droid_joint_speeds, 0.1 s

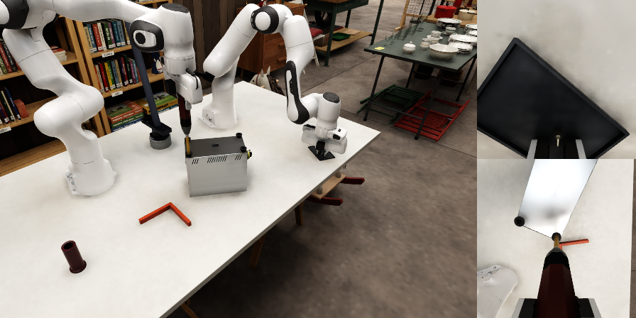R joints 22 -27 12 136 6 71 -47, 396 -121 394, -1 0 -100, 98 -21 -1, 34. L joints -22 35 10 123 -22 24 -71, 606 460 17, -1 5 -100, 98 21 0, 12. Camera 1175 -676 847, -57 58 -58, 72 70 0

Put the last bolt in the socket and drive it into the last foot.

[0.00, 0.00, 0.00, 0.00, 0.00, 0.00, 0.00, 0.70, 0.01, 0.01, -0.01, 0.00, 0.00, -0.01, 0.00, 0.85]
